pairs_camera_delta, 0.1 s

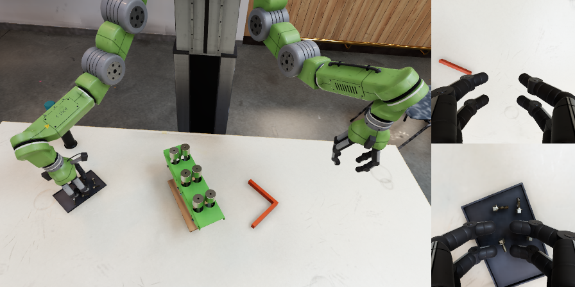R -469 147 919, 14 56 82, 50 67 -55, 16, tips 18 -16 131, 18 16 131, -18 16 130, -18 -16 130. L 385 48 756, -7 66 75, 93 32 -20, 42, tips 18 29 147, 18 -29 147, -18 -29 146, -18 29 147. Base. Camera 1591, 7 -66 -75

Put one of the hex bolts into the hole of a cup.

R: position x=+0 y=+5 z=+7 rotation rx=+0.5 ry=+0.1 rz=+0.0 grip=+1 thumb thumb_x=+0 thumb_y=+0 thumb_z=+0 index index_x=+0 index_y=+0 index_z=+0 middle middle_x=+0 middle_y=+0 middle_z=+0 ring ring_x=+0 ring_y=+0 ring_z=+0 | L: position x=+0 y=+0 z=+0 grip=-1 thumb thumb_x=+0 thumb_y=-1 thumb_z=+0 index index_x=+0 index_y=+0 index_z=+0 middle middle_x=+0 middle_y=-1 middle_z=+0 ring ring_x=+0 ring_y=+1 ring_z=+0 | base forward=+0 left=+0 turn_left=+0.0
